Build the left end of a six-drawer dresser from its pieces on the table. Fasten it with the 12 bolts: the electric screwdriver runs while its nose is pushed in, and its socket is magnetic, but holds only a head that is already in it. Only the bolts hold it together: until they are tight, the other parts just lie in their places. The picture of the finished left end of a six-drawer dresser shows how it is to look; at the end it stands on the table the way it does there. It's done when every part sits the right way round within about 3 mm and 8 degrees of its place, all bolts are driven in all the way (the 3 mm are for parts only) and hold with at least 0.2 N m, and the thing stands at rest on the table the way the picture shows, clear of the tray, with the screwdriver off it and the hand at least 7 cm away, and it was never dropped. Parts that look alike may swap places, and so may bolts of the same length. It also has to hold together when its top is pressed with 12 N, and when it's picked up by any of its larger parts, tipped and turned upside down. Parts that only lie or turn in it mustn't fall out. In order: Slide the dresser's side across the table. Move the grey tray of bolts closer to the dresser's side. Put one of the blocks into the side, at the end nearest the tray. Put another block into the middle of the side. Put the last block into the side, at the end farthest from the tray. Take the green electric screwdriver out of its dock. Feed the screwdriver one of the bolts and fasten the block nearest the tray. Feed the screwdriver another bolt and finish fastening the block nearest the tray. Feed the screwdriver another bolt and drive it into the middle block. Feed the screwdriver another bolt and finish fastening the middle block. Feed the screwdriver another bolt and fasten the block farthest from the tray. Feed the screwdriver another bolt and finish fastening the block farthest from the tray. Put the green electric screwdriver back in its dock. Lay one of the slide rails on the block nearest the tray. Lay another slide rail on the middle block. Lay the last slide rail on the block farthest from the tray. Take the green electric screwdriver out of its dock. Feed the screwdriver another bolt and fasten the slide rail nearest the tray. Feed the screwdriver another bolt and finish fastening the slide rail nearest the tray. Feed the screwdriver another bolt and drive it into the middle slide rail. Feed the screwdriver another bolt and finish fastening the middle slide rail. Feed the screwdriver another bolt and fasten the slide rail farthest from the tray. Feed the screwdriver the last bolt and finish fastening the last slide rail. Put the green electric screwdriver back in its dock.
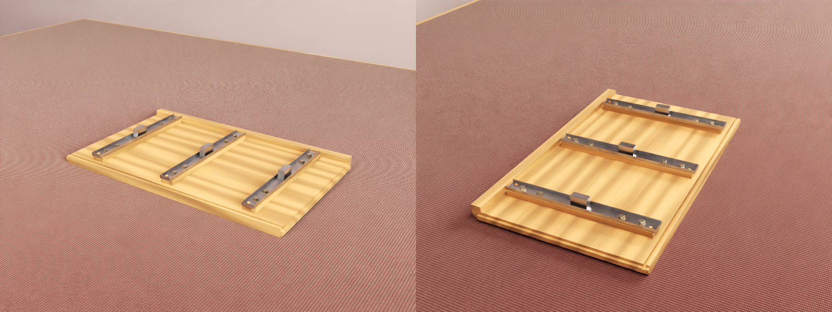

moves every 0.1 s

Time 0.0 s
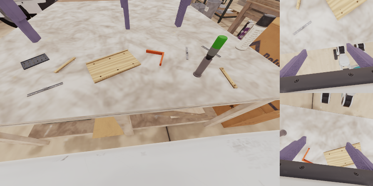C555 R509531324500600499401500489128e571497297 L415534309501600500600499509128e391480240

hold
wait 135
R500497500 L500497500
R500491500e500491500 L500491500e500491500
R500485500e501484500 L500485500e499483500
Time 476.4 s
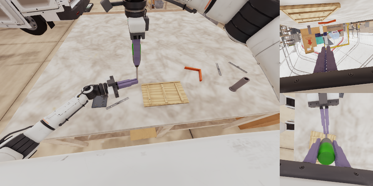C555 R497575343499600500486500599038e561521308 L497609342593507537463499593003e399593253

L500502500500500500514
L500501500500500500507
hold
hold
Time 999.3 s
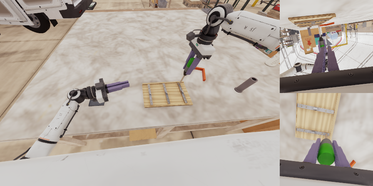C555 R571602355496600501491499600037e611536291 L485606334593507537463498593008e406604238

hold
R501505498
hold
hold
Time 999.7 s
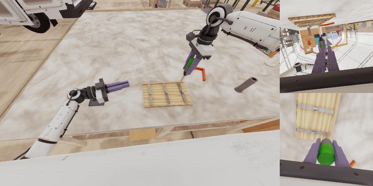C555 R571602355496600501491498600037e612536290 L485606335593507537463498593008e406604238

R501505499
hold
hold
R500505499
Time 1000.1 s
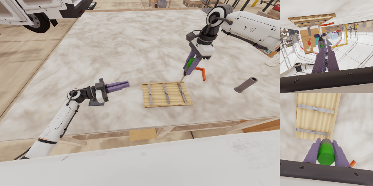C555 R571602355496600501491498600037e611536290 L485606334593507537463498593008e406604238

hold
hold
hold
hold
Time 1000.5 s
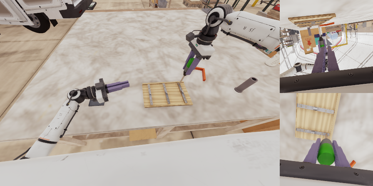C555 R571602355496600501491499600037e611536291 L485606334593507537463498593008e406604238

hold
hold
Re500516500
hold
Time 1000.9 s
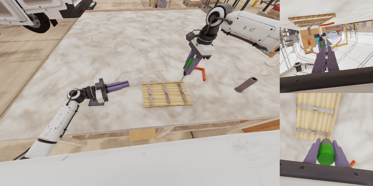C555 R571601355496600501491499600037e611537291 L485604335593507537463498593008e405604238

R501505499
hold
hold
hold
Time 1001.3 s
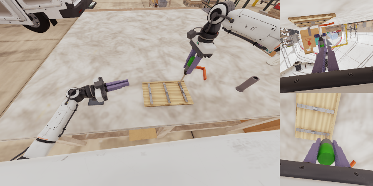C555 R571600355496600501491499600037e611537291 L485603335593507537463498593008e405604238

hold
R500505499
hold
R501505499
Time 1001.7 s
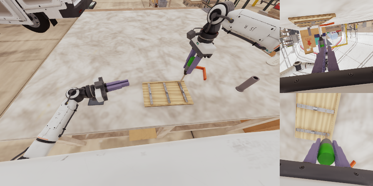C555 R571600355496600501491499600037e611537291 L485603334593507537463498593008e405604238

R501505499
hold
R500505499
R500506499
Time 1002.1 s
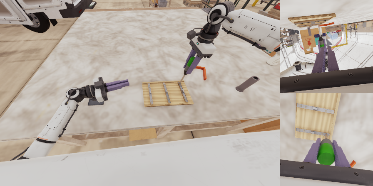C555 R571600355496600501491499600037e611537291 L485603334593507537463498593008e405604238

hold
R501505499
hold
hold
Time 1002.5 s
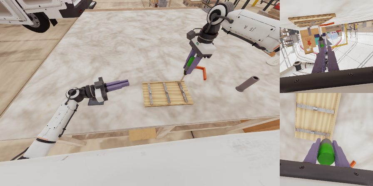C555 R571600355496600501491499600037e611537291 L485603334593507537463498593008e405604238

hold
hold
hold
hold
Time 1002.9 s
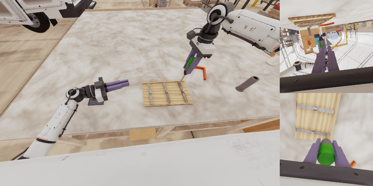C555 R571600355496600501491499600037e611537291 L485603334593506537463498593008e405604238

Re499516500
Le500500500
R501502499e499506500
R501497499
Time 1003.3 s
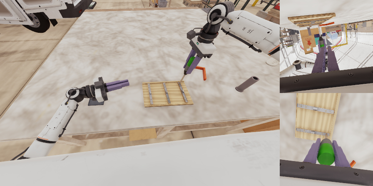C555 R571600355496600501491499600037e611541291 L485604335593507537463498593008e405604238

R501497499
R500496499
hold
hold
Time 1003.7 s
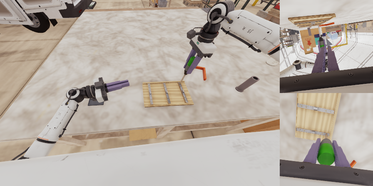C555 R571600355497600500491499600037e610541291 L485604334593507537463498593008e405604238

hold
hold
hold
hold
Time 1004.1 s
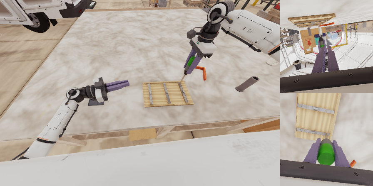C555 R571600355497600500491499600037e610541291 L485604334593507537463498593008e405604238

R500498500
hold
hold
hold
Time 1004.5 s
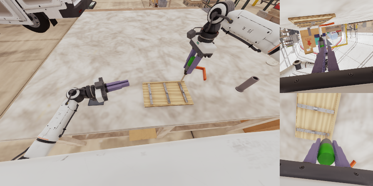C555 R571600355496600500491499600037e610541291 L485604334593507537463498593008e405604238

R500498495505500500500
R501499487512500501500
R502499481516500501500
R503500480516500501500
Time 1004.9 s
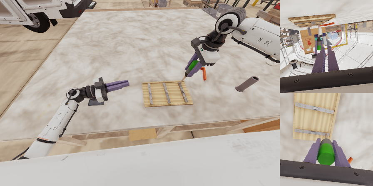C555 R571600349495598520491479597037e620542281 L485604334593507537463498593008e405604238

R502502481516500501500
R502504482515500501500
R500500485511500501500
R500493491
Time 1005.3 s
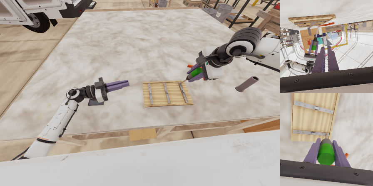C555 R572601343495592540492460591037e630542266 L485604334593507537463498593008e405604238

R499484497499500501500
R499476499497500501500
R500470503494500499500
R501466510490500499500
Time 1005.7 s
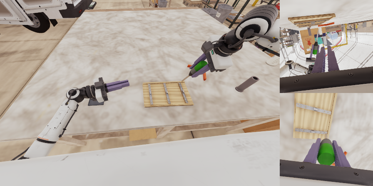C555 R572590343494594533492467594037e628540269 L485604334593507537463498593008e405604238

R500462516486500499500
R499459520485500499500e470482541
R497461520486500499500 Le499502500
R497464518487500498500e465473533
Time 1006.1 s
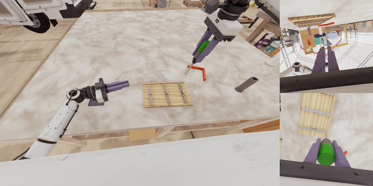C555 R571573351495599509491490599037e616534286 L485604334593507537463498593008e405603238

R498471513489500498500e471468522
R499476509494500499500e480474512
R500489504497500500500
R500496502
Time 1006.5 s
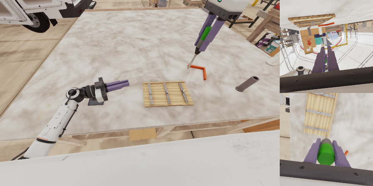C555 R571565355496600500491500600037e606523293 L485604334593507537463498593008e405604238

hold
hold
hold
hold
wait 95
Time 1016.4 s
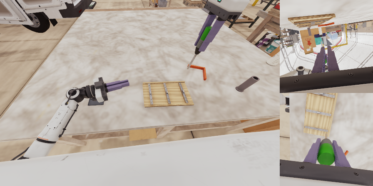C555 R571565355496600500491500600037e606524293 L485604334593507537463498593008e405604238

R504498500500499499500e502496497
R509498499501497499500
R518498497501494500500e511494489
R528498495501491499500
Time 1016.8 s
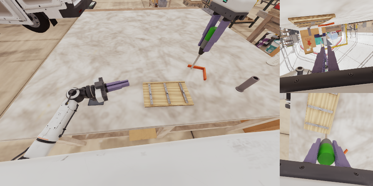C555 R577565354497600501484499599037e609522291 L485604334593507537463498593008e405603238

R537497494502488499500
R544497493502486499500
R547497492502485499500
R548497491502484498500
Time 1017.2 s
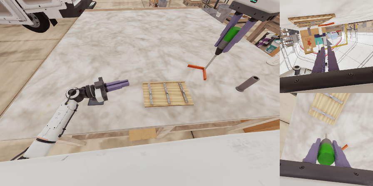C555 R597564351498600504463496593037e617523283 L485603334593507537463498593008e405604238

R548496490502484498500
R548495490503484498500
R548495491503484499500
R548496492502484499500
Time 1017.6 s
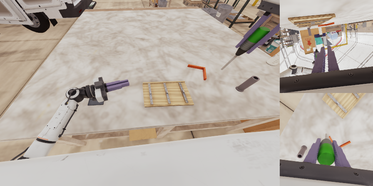C555 R618562347498600508441493580037e624525274 L485603334593507537463498593008e405604238

R547497492502484499500
R546497492503484499500
R542496493503485499500
R536497494502488499500
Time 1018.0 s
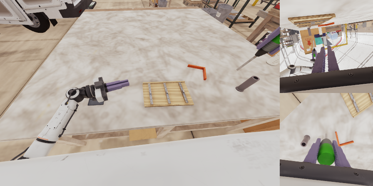C555 R638561344496599511424490564037e627526269 L485603334593507537463498593008e405604238

R526498495501491499500
R516498496501494499500
R508498498
R503498499
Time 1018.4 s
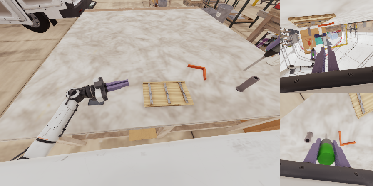C555 R645561343496599511419490558037e628525268 L485603334593507537463498593008e405604238

hold
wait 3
B500500501
R497499502500499500500 L498500499 B500500506
R493499507500498500500 L493500499500499500500 B500500514
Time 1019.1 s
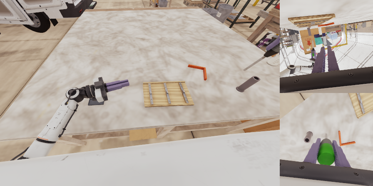C555 R644561343496599511419490558037e628525268 L484603334593507537463498593008e405604238

R488498513500497500500 L488500498500497499500 B500500523
R484498516500497499500e492493511 L486500498500496499500 B500500530
R484498516500497499500 L486500497500497500500 B500500537
R485498515501497500500 L487499497500497500500 B500500544
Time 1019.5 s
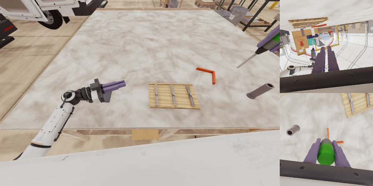C555 R638561349496599511417490554037e624523273 L479604333591506541459498591008e402603233

R485499514501497500500 L487500497500497500500 B500500550
R485499513500497500500 L487500497500497500500 B500500556
R486498512500497500500 L488500498500497500500 B500500562
R487498511501497499500 L489500498500498500500 B500500566
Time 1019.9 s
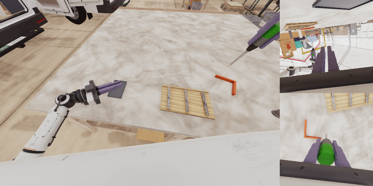C555 R632561355495599511414490550037e620522278 L473604332589507546454498589008e400603229

R488498510501498499500 L490500497500498500500 B500500570
R489499509500498500500 L492500497500498499500 B500500574
R491499508 L493500498500498499500 B500500577
R492498506500499500500 L494500498 B500500579
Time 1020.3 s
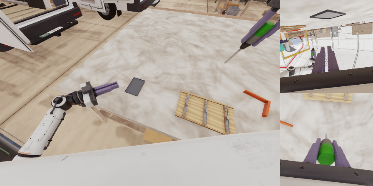C555 R627561360495599511413490548037e617521282 L470604331587506548452499587008e399602226

R494498504501499500500 L495499498500499500500 B500500580
R496498503501499500500 L497499499 B500500581
R498498501 L498500499 B500500580
B500500579
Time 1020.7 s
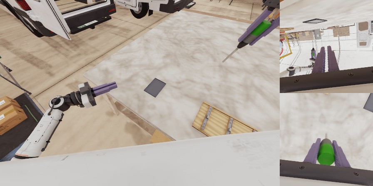C555 R625561361494599511412490546037e616521283 L468603331587507549451499587008e398602225

R501499499 L501500500 B500500578
R503499497 L503500501 B500500575
R505498496500501500500 L504500501500501500500 B500500572
R507498494 L505500501 B500500568
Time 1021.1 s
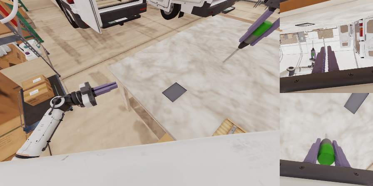C555 R626561360494599511412490547037e617521283 L469604331587507549451499587008e398602225

R507498493500501500500 L507499502500501500500 B500500563
R509499491501502500500 L508499502501502500500 B500500557
R511499490501503500500 L509500502500503500500 B500500552
R512499489 L510500502500503500500 B500500546
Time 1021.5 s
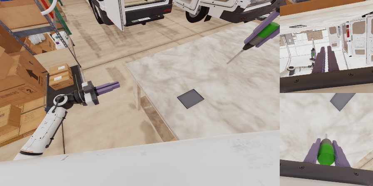C555 R630561357495599511414490550037e620522279 L472604332589507546454499589008e400603228

R512498488500502500500 L510499502500502500500 B500500539
R514498487500503500500 L512500502500502500500 B500500532
R515499486500503500500 L513500503500503500500 B500500525
R515500485500503500500 L513500503500503500500 B500500517
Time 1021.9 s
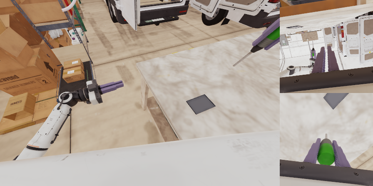C555 R636561351495599511416490553037e624523274 L478604333590506542458499591008e402603232

R515499484500503500500 L514500502500503500500 B500500509
R516498483500504501500 L514500502500503500500 B497500503
R514498485500503501500 L512500502500503500500 B489500500
R510499489500502500500 L509499500500502500500 B476500499
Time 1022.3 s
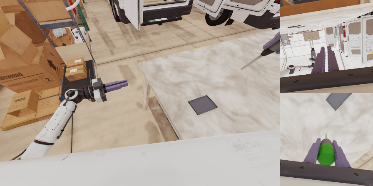C556 R643561344495599511419490557037e627525268 L483604334592506538462499593008e404603236

R505498492 L505499499500501500500 B463500499
B452500500
L500499499 B445500500
B441500499
